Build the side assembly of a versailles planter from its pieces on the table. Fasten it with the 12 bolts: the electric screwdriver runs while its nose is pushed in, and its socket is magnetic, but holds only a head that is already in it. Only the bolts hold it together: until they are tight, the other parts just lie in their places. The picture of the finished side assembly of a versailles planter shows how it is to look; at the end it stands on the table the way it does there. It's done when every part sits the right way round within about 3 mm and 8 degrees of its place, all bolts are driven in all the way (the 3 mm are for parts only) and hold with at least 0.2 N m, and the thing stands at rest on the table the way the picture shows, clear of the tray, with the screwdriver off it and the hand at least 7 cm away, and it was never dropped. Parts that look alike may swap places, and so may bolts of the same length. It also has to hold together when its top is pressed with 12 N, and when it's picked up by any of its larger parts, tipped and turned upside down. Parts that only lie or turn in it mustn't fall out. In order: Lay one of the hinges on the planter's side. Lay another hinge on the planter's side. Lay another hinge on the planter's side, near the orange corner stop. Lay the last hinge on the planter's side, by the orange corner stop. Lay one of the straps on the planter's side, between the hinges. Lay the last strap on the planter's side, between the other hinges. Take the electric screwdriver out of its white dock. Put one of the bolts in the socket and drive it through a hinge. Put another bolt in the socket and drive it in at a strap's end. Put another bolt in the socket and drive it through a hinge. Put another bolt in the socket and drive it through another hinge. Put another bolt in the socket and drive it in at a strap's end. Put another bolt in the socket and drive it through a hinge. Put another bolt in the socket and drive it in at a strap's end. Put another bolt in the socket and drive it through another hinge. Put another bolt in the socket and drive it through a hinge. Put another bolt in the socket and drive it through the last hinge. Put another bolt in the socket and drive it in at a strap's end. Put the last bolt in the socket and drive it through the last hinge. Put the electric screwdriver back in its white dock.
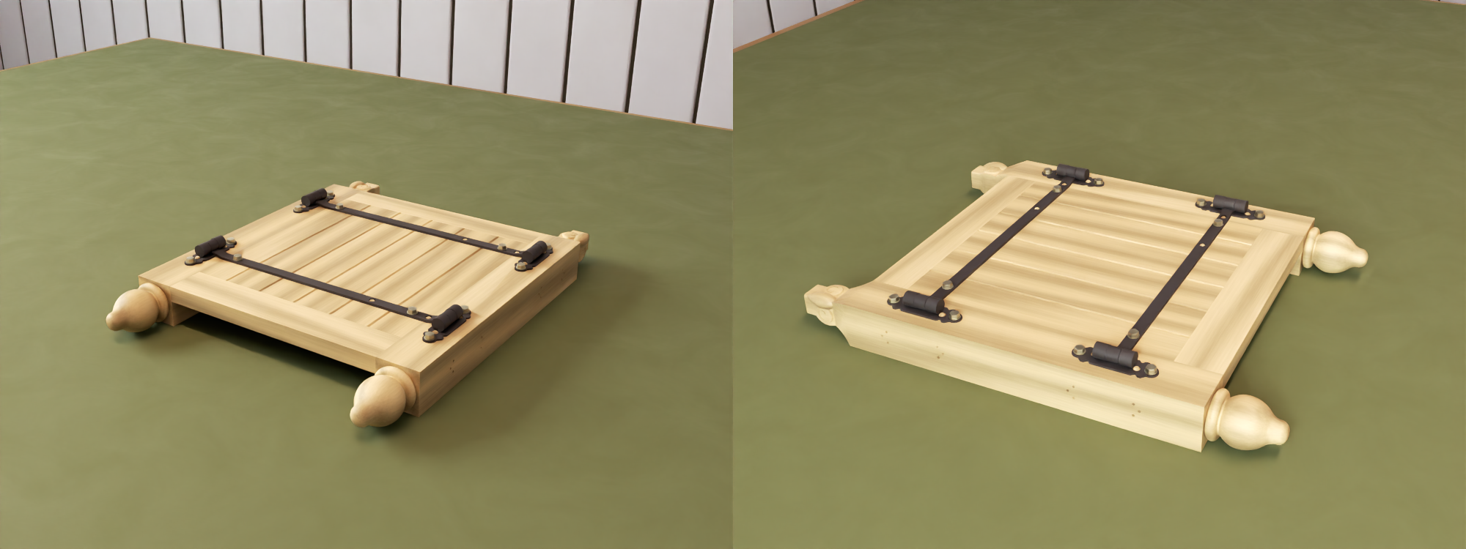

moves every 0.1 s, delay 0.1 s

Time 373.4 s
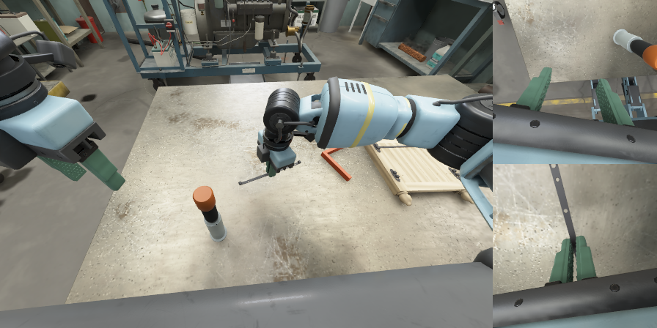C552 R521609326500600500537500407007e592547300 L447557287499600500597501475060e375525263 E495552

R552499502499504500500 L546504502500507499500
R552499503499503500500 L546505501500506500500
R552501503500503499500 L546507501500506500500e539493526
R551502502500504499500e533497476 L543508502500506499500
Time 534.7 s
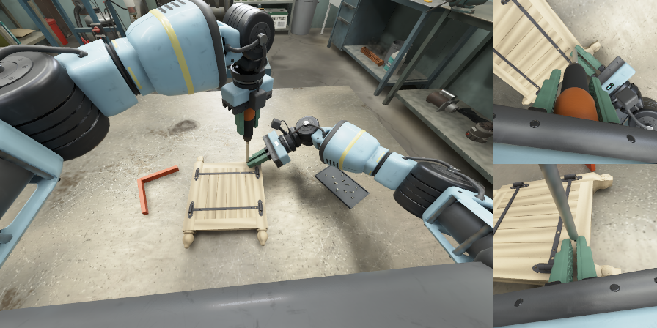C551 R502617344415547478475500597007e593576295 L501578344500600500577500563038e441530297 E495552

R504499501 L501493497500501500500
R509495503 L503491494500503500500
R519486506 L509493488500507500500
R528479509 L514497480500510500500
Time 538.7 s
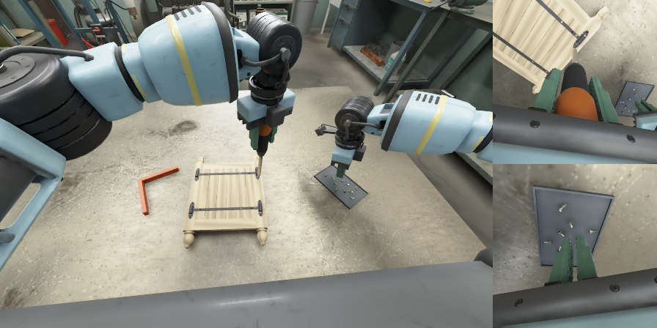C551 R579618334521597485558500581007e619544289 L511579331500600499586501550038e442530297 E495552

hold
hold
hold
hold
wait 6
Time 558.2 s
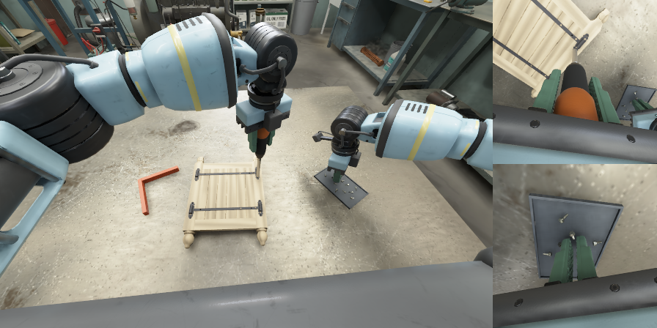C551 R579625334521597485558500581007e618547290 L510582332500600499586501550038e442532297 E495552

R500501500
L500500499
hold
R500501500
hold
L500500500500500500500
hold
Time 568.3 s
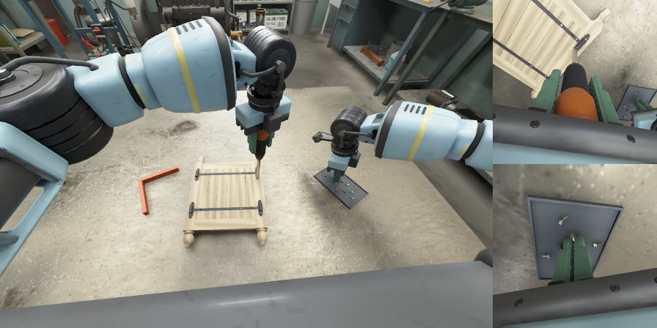C551 R579626334521597485558500581002e618548290 L510583332500600500586500550038e441532297 E495552

hold
hold
hold
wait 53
R500496499 L500500500
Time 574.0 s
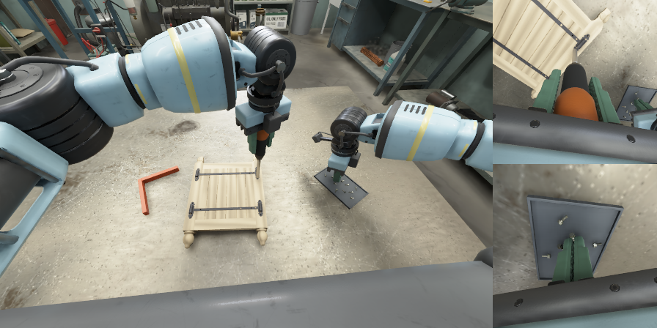C551 R579626334521597485558500581002e618548290 L510583332500600500586500550038e441532297 E495552

R500491499 L500502500
R496485499501499503500 L500503500
R489483497502498508500 L500504500
R478486494504497515500 L500507501
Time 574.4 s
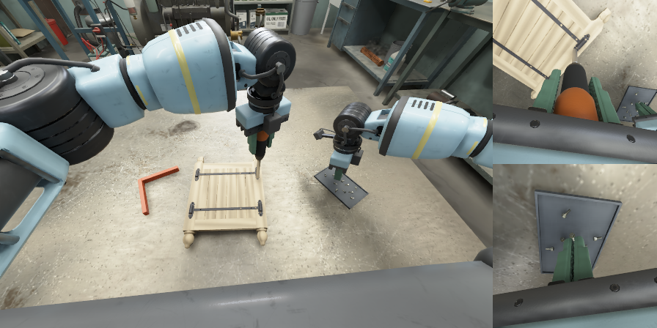C551 R577621333518597487557501582002e619546289 L510584332500600500586500550038e441532297 E495552

R467490490506495522500e518498484 L501509501
R461493488508494526500 L501509501
R458492487509494528500 L500510500
R457492487510494528500 L500511500
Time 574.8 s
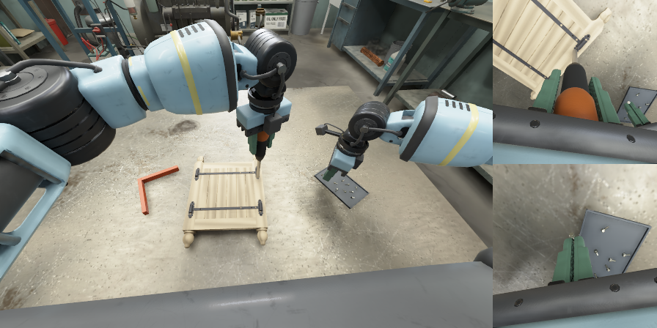C551 R563616329486599497548510587002e626545282 L510584332499600500586501550038e442533297 E495552

R457492487511494528500
R457491487512494528500
R458489487514495528500
R459488487514496528500e509510484
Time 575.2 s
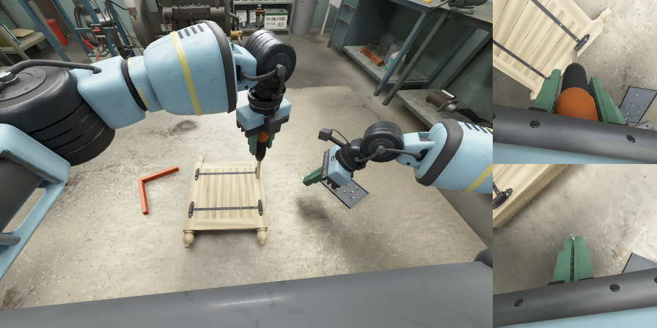C551 R544612323447584510535511593002e633550274 L510584332500600500586500550038e441533297 E495552

R460489488514496527500
R463493491514497523500
R465497494512498519500 L500510501
R466504498507498513500
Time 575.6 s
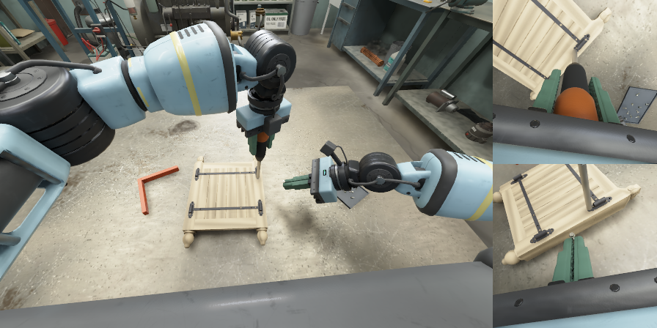C551 R527608318420556521528503596002e635555269 L510584332500600500586500551038e441533297 E495552

R469511503504499507500
R473514507e481512520
R477513507
R482511506
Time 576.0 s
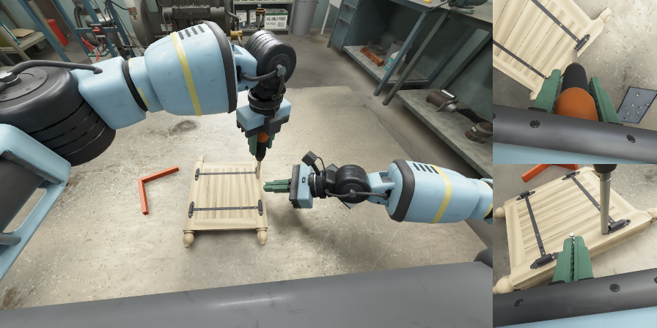C551 R514612319414546523526500597002e628563275 L510585332500600500586501551038e442533297 E495552

R488510504
R494508502
R498507501
R499506501
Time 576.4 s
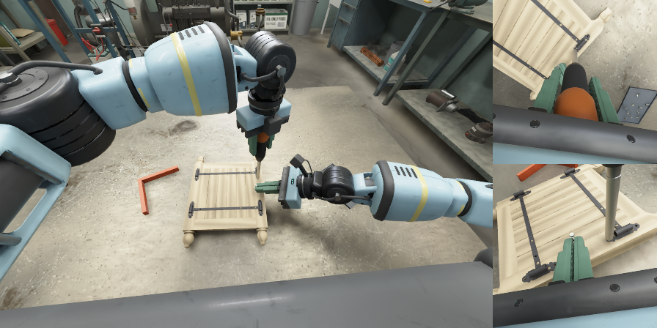C551 R509616320415547523526500597002e623567279 L510585332500600500586501551038e442533297 E495552

hold
R500502501
hold
hold
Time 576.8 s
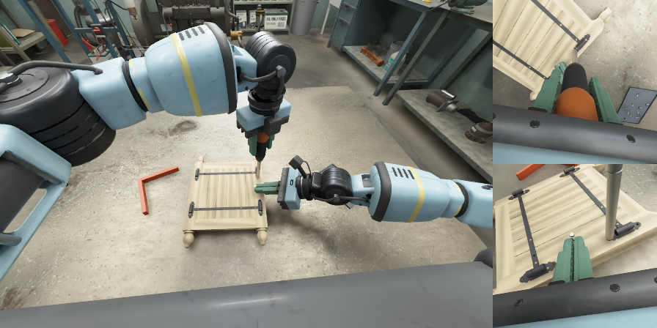C551 R509617320414546523526500597002e623568279 L510585332500600500586501551038e442533297 E495552

hold
hold
hold
hold
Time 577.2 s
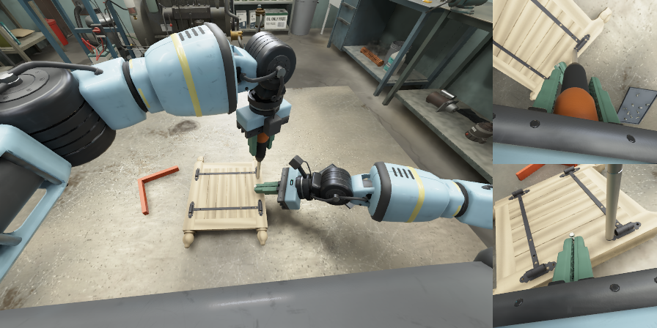C551 R509617320414546523526500597002e623568279 L510585332500600500586501551038e442533297 E495552

hold
hold
hold
hold
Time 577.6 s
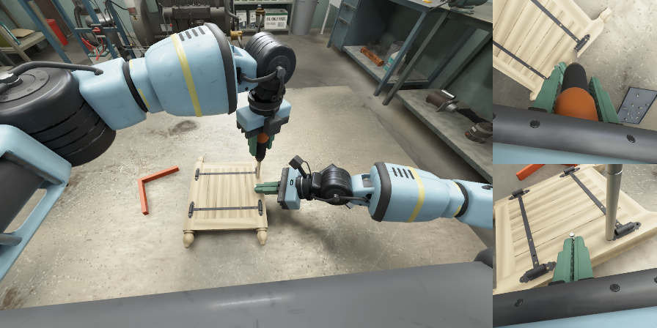C551 R509617320414546523526500597002e623568279 L510585332500600500586501551038e442533297 E495552

hold
hold
hold
hold
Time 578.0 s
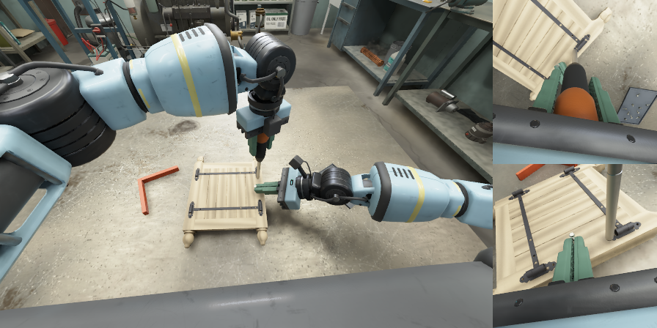C551 R509617320414546523526500597002e623568279 L510585332500600500586501551038e442533297 E495552

hold
hold
hold
hold
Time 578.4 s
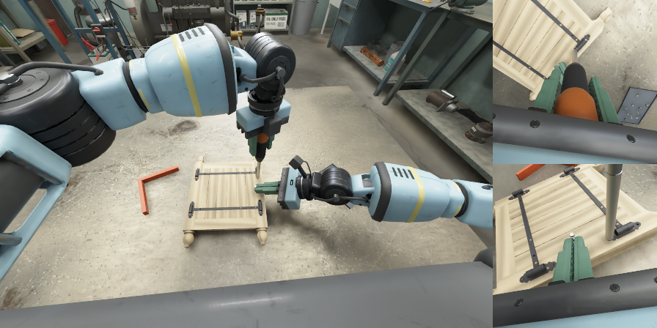C551 R509617320414546523526500597002e623568279 L510585332500600500586501551038e441533297 E495552

hold
hold
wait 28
L500506501
L500503501
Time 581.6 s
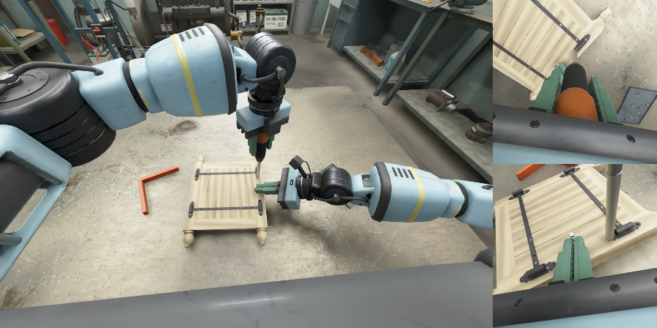C551 R509617320414546523526500597002e623568279 L510585332500600500586501551038e441533297 E495552

L500498501
L499492500
L499487499
L499481496
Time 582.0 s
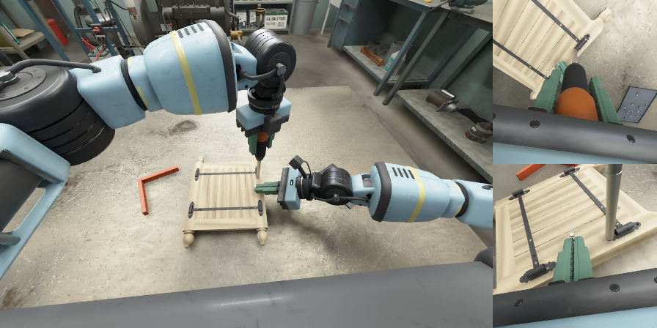C551 R509617320414546523526500597002e623568279 L510584332500600500586500550038e441533297 E495552

L499483492
L498488487
L497491483
L496492480
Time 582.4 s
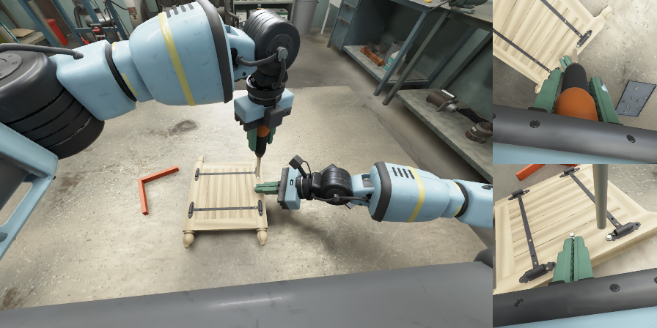C551 R509617320414546523526500597002e623568279 L509577328500600500586500551038e439529297 E495552

L495493481
L497494486
L498495492
hold
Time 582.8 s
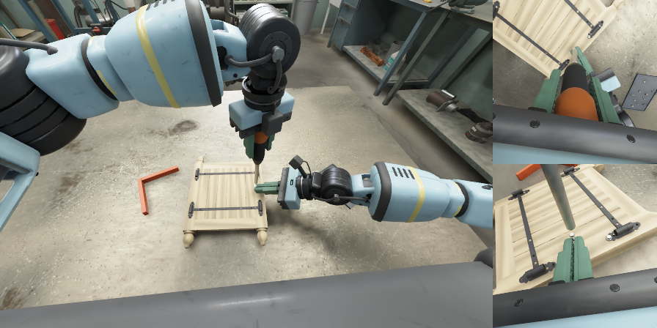C551 R509617320414546523526500597002e623568279 L508574321500600500586500551038e435527296 E495552

L500499499
hold
hold
hold
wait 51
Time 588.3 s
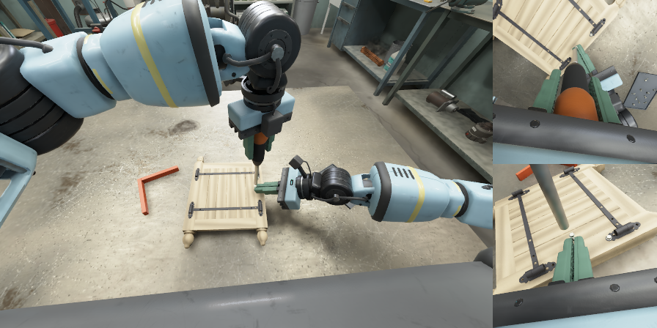C551 R509617320414546523526500597002e623568279 L507574320500600500586500550038e434527296 E495552

hold
hold
hold
hold
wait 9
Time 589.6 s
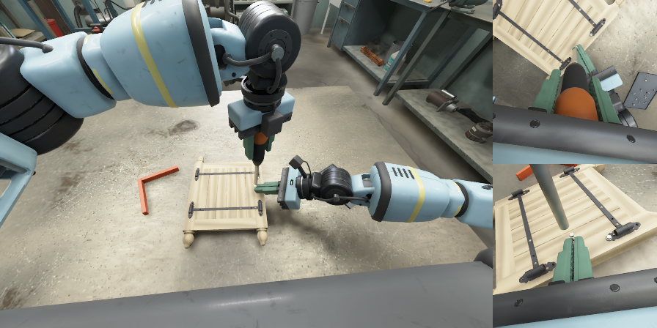C551 R509617320414546523526500597002e623568279 L507574320500600500586500550038e434527296 E495552

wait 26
L500499500500501500500
L500500501500505500500
L500502502500510500500
L500505502500516500500
L500506501500521500500
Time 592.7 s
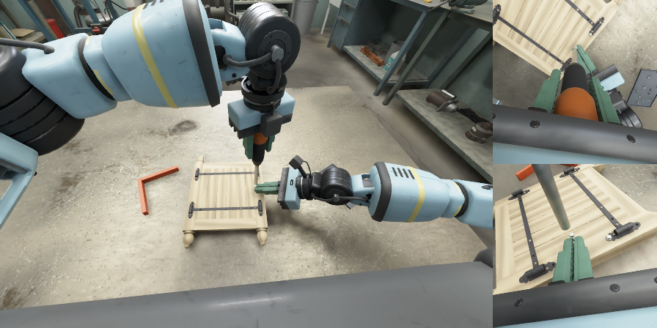C551 R509617320414546523526500597002e623568279 L507574320500600500590500544038e435528296 E495552

L500506501500520500500
L499505501500515500500
L499504501500508500500
L499502501500503500500
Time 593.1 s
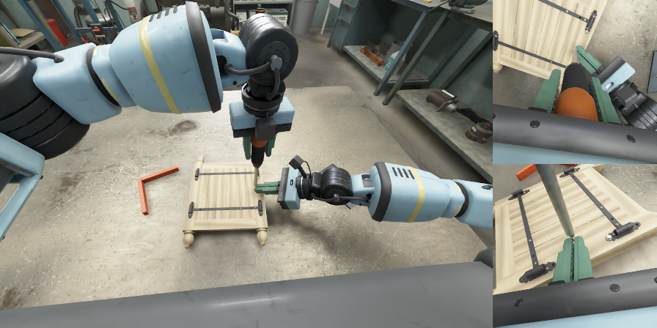C551 R509617320414546523526500597002e623568279 L507577320499600500599501517038e435530296 E495552

L500501501500503500500
L500500501500505500500
L500500500500506500500
L501500500500506500500
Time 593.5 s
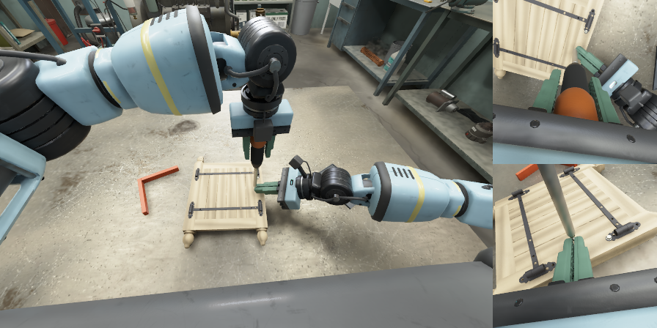C551 R509617320414546523526500597002e623568279 L507578321499600500599501510038e435530297 E495552

L501501500500506500500
L500501500500506500500
L500501500500506500500
L500501501500506500500
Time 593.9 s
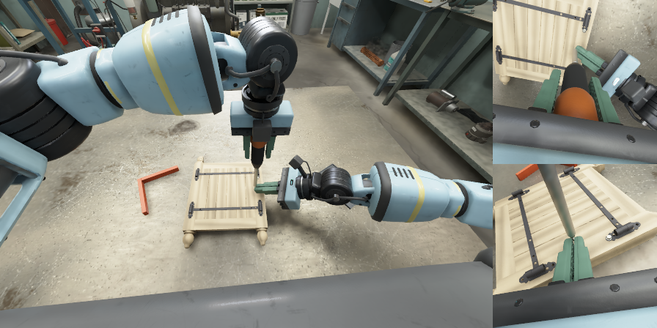C551 R509617320414546523526500597002e623568279 L507578321499600500600501501038e435530297 E495552

L500501501500505500500
L500501500500504500500
L500501500500501500500
L500501500500496500500
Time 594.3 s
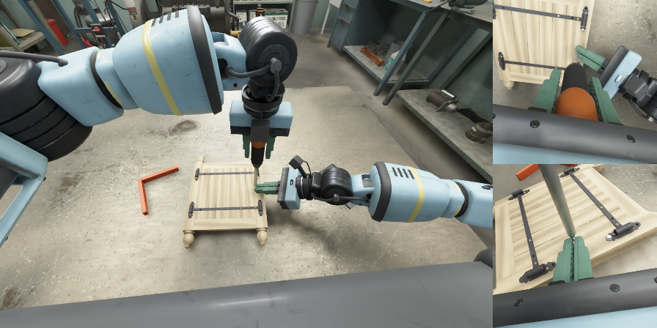C551 R509617320414546523526500597002e623568279 L507578321499600500600501493038e435531297 E495552

L500502500500493500500
L500502499500494500500
L500501499500496500500
L499499500500497500500
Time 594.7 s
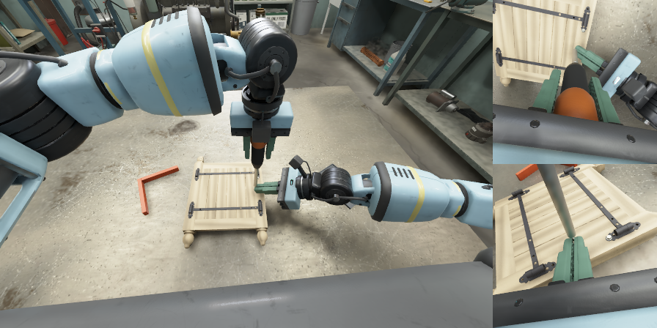C551 R509617320414546523526500597002e623568279 L508579321500600500600500500038e434531297 E495552

hold
L500498500
hold
hold
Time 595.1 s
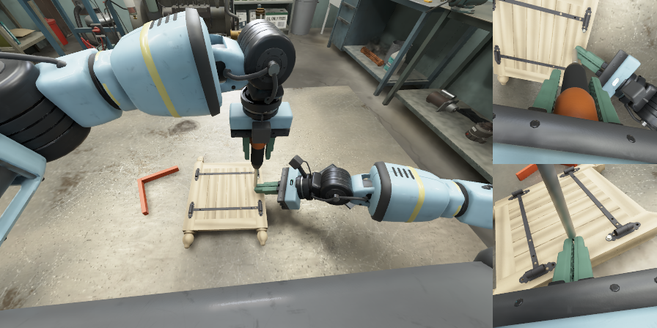C551 R508617320414546523526500597002e623568279 L507579321500600500600500503038e434531297 E495552

hold
hold
hold
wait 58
R501502500500500500515
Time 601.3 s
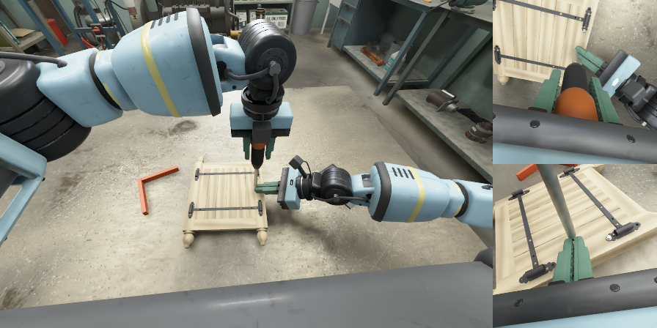C551 R508617320414546523526500597002e623568279 L507579321500600500600500503038e434531296 E495552

R501502500500500500507
L500498500
hold
hold
